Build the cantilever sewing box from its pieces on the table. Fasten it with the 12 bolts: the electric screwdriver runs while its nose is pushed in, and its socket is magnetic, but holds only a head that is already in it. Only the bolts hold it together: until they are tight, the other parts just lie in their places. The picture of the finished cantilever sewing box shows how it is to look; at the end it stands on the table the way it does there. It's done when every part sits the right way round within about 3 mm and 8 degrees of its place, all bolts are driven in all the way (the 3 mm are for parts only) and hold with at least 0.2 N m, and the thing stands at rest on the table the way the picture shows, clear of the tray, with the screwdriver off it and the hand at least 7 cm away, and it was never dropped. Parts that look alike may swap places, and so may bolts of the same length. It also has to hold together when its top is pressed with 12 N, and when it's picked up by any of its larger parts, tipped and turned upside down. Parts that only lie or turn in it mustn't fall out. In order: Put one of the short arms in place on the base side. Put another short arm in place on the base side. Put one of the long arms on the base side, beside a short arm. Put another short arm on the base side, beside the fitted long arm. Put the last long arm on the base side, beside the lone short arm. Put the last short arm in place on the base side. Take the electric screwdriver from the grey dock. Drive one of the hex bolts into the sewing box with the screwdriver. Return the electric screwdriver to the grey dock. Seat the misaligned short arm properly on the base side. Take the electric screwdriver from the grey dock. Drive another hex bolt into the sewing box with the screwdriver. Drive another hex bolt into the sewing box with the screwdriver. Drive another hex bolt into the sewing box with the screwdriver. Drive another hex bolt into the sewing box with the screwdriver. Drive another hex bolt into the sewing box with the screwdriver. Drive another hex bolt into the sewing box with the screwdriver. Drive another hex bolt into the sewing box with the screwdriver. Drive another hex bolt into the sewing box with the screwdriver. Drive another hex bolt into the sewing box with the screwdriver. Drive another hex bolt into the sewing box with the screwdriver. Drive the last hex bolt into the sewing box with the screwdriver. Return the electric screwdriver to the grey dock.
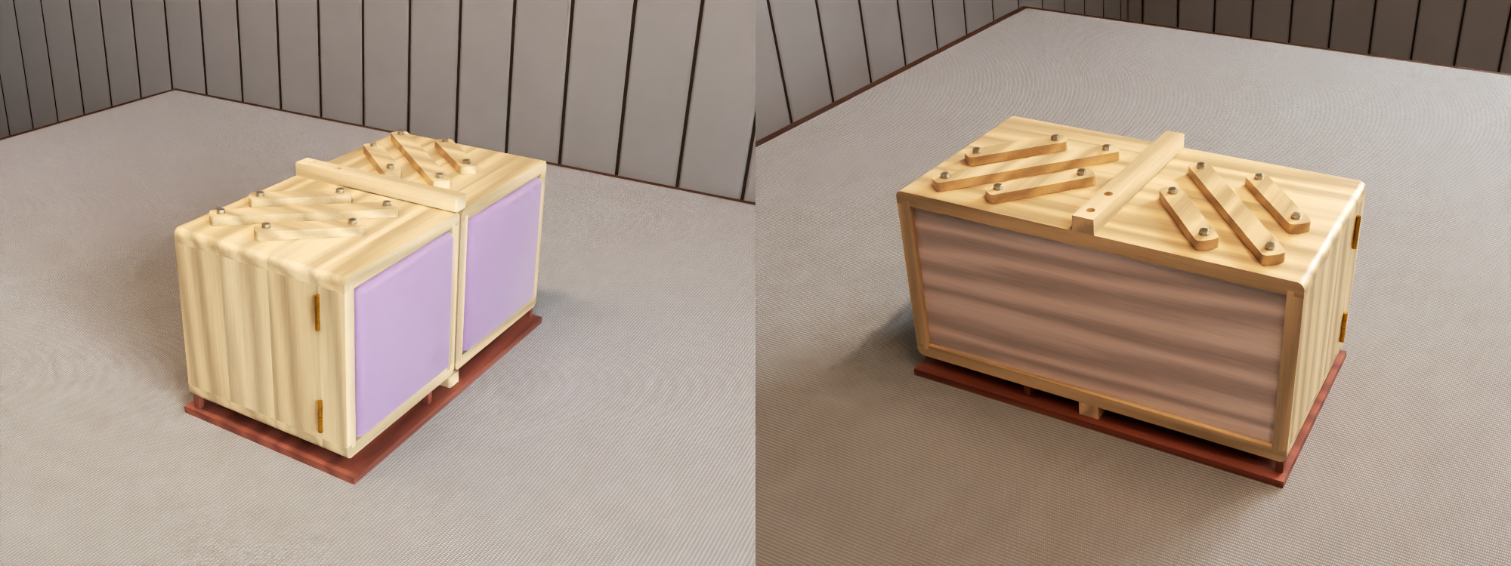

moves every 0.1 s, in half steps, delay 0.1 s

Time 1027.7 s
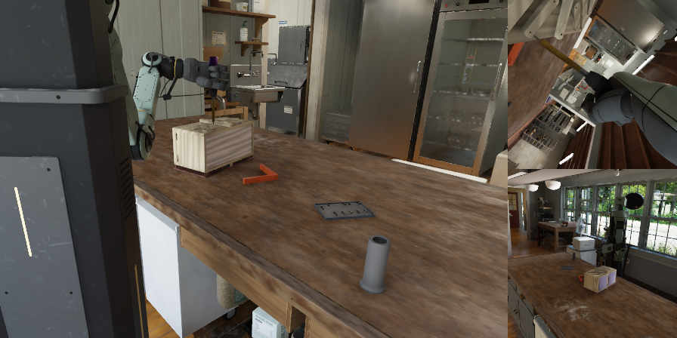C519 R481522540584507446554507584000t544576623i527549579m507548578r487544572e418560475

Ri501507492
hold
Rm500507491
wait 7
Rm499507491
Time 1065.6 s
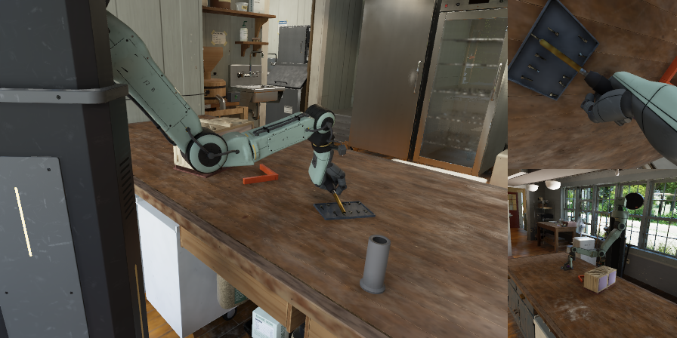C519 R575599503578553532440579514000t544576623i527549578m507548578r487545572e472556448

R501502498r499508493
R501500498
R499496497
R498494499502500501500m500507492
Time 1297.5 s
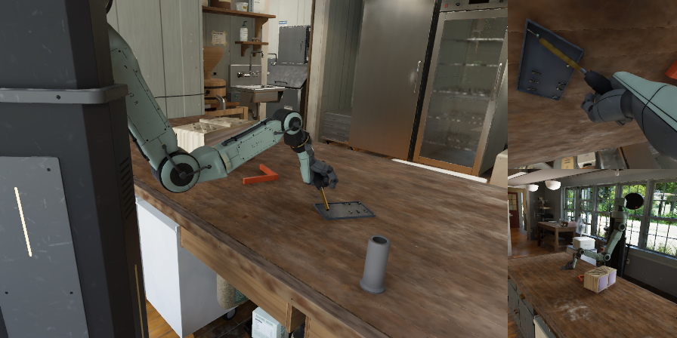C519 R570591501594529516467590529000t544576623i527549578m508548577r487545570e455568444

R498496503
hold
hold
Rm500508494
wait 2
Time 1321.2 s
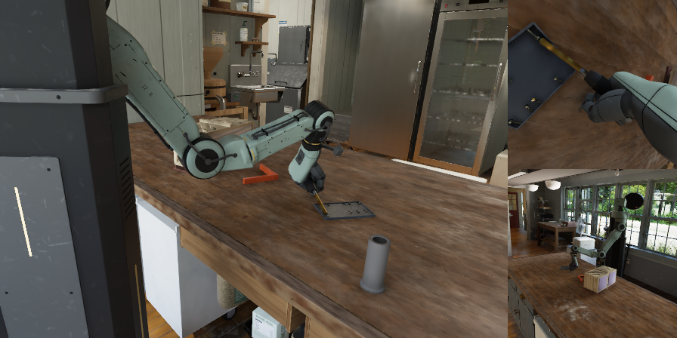C519 R555600503555570546422562500000t544576623i527549578m507548578r487545570e471559446

hold
R499500497
R499500497
R502502497
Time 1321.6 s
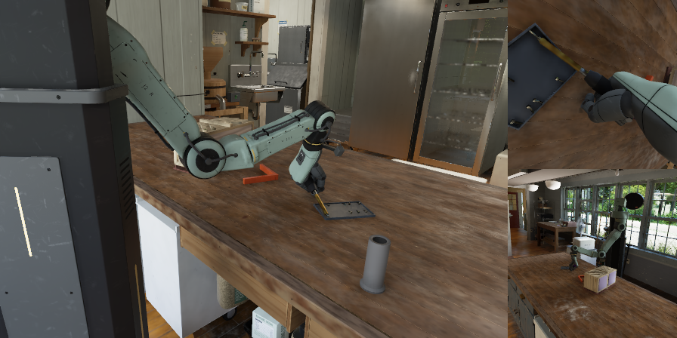C519 R555601503555570546421562499000t544576623i527549578m507548578r486545571e471559446

R502502497
R502502497
hold
R497498501
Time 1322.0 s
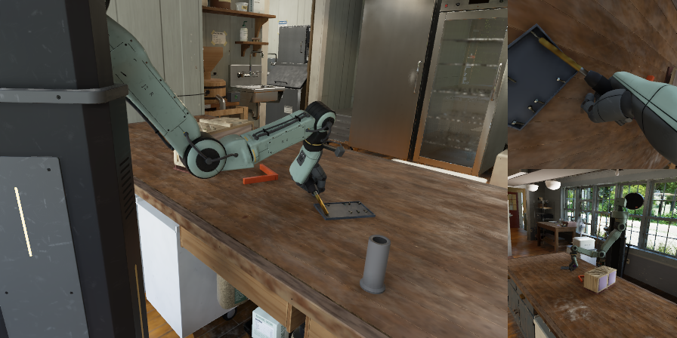C519 R556601503555570545421562499000t544576623i527549578m507548578r486545571e471559446

R494494506501498503500
R491494506499494509500
R492496502498492515500
R496498500498492518500
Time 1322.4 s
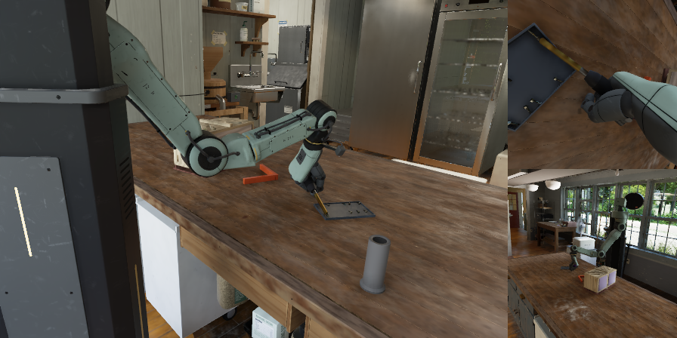C519 R554601503550573546419558497000t544576623i527549578m507548578r486545571e472558447

R497500498498494515500m501508494
R499498494499496509500
R499498494
R500500496r500504495
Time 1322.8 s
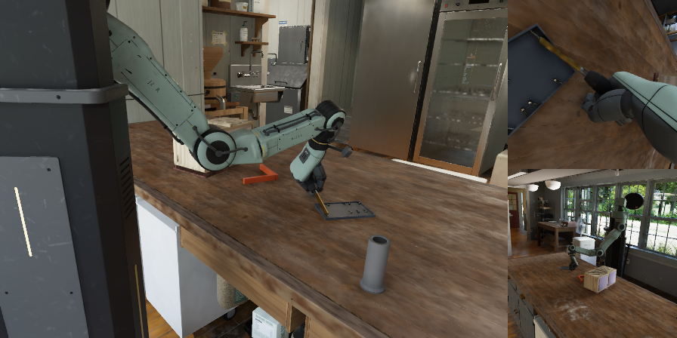C519 R553601503542577548414551493000t544576623i527549578m508548578r486545571e477555448

R501502498
R501502498m500508494
hold
R498500503m499508494r500505496
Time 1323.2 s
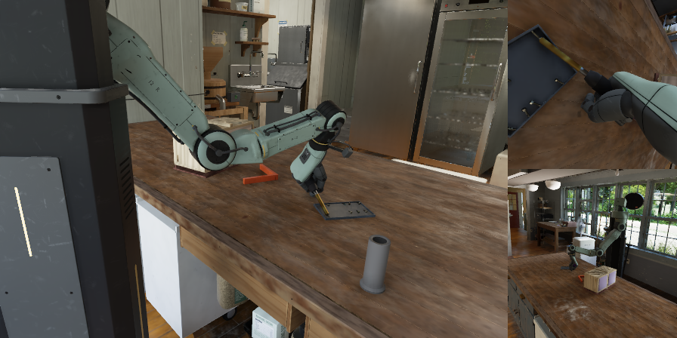C519 R553601503542577548414551493000t544576623i527549578m508548578r487545570e477554448

R494498506501498503500
R492496505499496509500
R493496500498494515500
R495496497498492515500
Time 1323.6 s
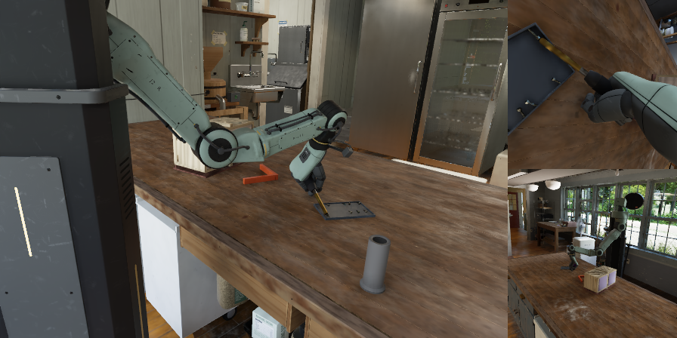C519 R552601503538579548412547491000t544576623i527549578m507548578r487545571e478553449

R496496495499492513500
R498498496499496509500
R499500497
R499502497
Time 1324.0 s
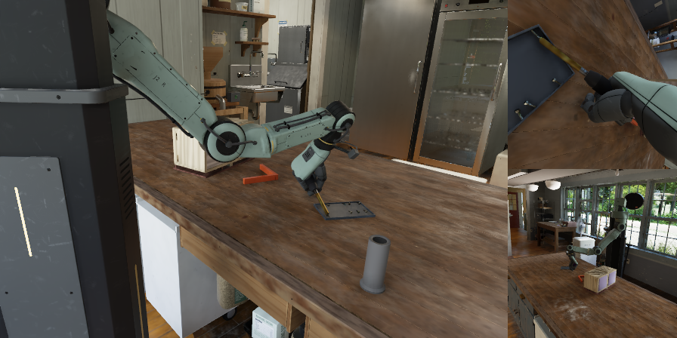C519 R551601503529582549409540487000t544576623i527549578m507548578r487545571e483550450

R499502497
R499502497
hold
R498500503499500502500
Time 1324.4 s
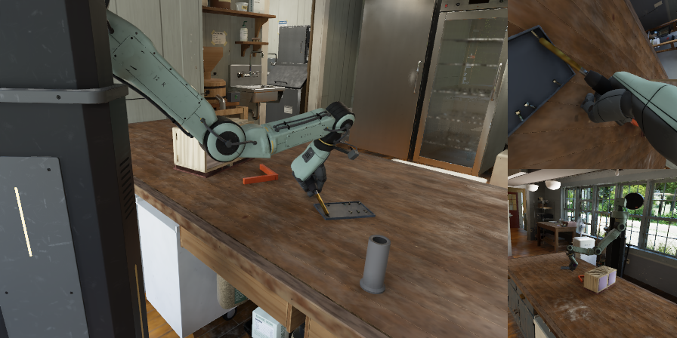C519 R551602502529582548409540487000t544576623i527549578m507548578r487545571e483550450

R496496507500498504500r499505496
R492494505499496509500
R492496502499494513500
R491496499498494515500
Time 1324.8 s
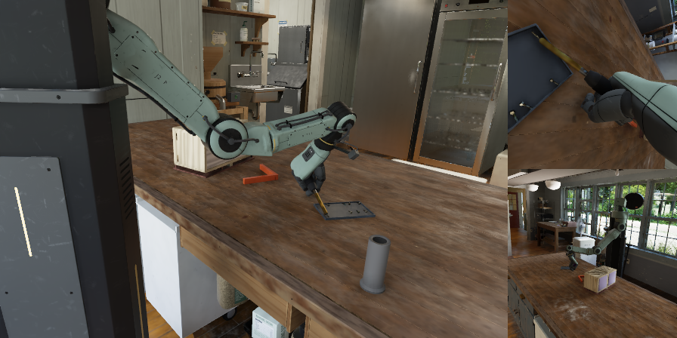C519 R550602503525584548408536485000t544576623i527549578m507548578r487545571e484548451

R489498498496494514500
hold
hold
R498496499m501508494
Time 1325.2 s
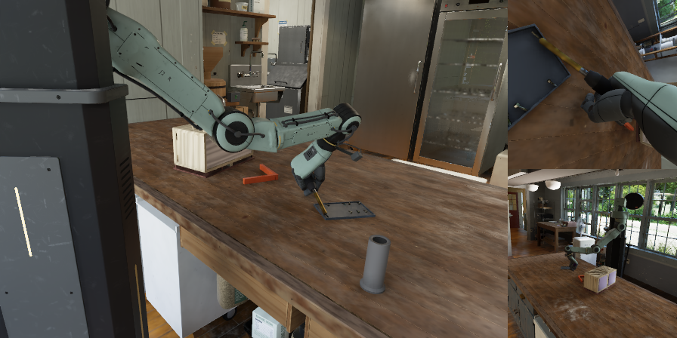C519 R548602503517586548406528481000t544576623i527549578m507548578r487545571e488544452

hold
R500498500497500501500
hold
hold
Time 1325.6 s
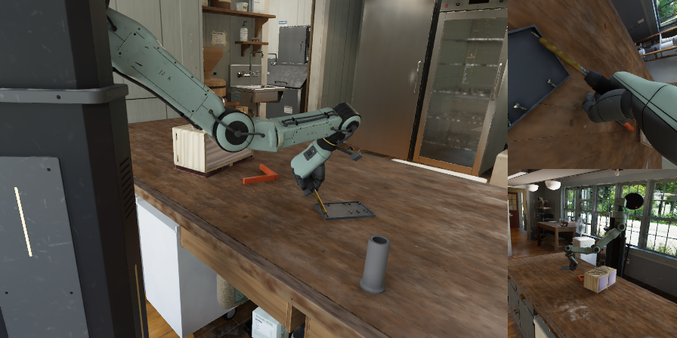C519 R548602503516587547406528481000t544576623i527549578m508548578r487545571e488544452

hold
Rm499507493
Rr500504495
hold
Rm500508494
hold
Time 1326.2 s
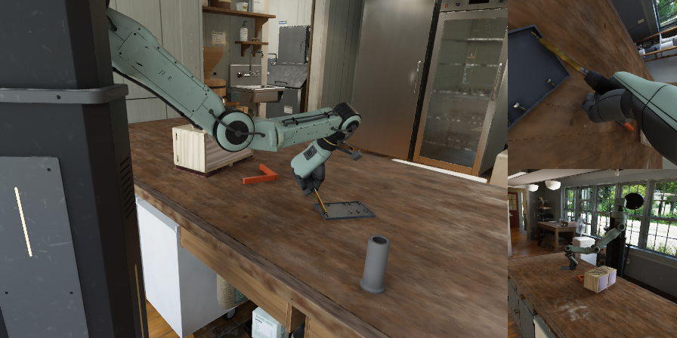C519 R548602503517587547406528481000t544576623i527549578m507548577r487545570e488544452

hold
hold
Rr499505496
hold
hold
hold
Rr500505496
hold
hold
hold
hold
hold
Rm500508495
hold
hold
hold
Rm500508494
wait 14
Ri500507492
Rr499505496
hold
hold
hold
hold
hold
hold
Rm500507493
hold
Ri501506491
hold
Rr500505496
Ri501507492m500508494
hold
hold
hold
hold
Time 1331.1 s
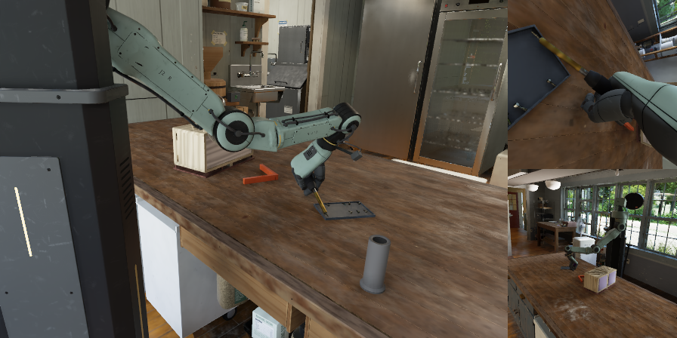C519 R548602503517587547406528481000t544576623i527549578m507548577r487545571e488544452

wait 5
R501496498500502496500
R504494500502504489500
R506492501504508482500m500508495
R510490504506512475500
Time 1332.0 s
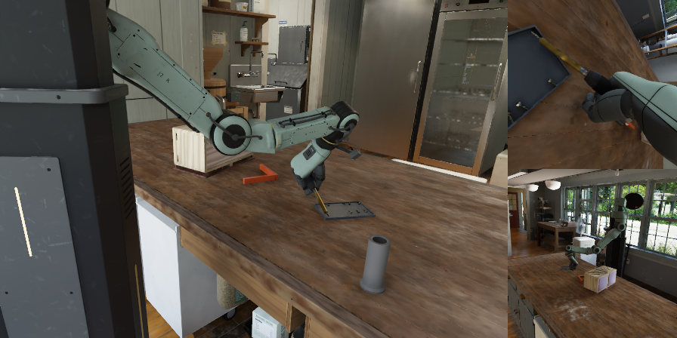C519 R549601503523585548407534484000t544576623i527549578m507548577r487545571e486546451

R511488505504514472500
R512488507505514470500
R510490506505514470500
R508490503505516470500r500504496
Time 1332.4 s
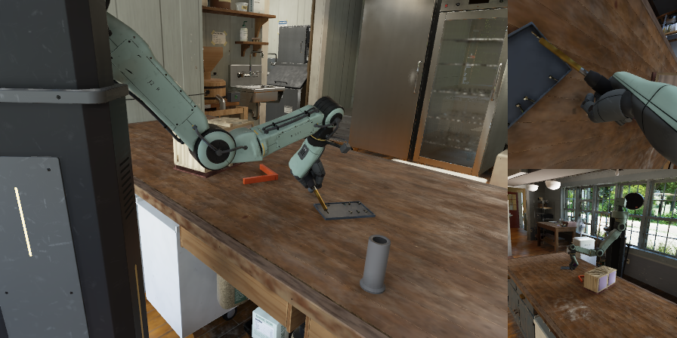C519 R553599505545575548416554495000t544576623i527549578m507548578r487545571e477554449

R508490503504514472500
R507492504503512473500
R505494503501508479500
R503494502501506487500
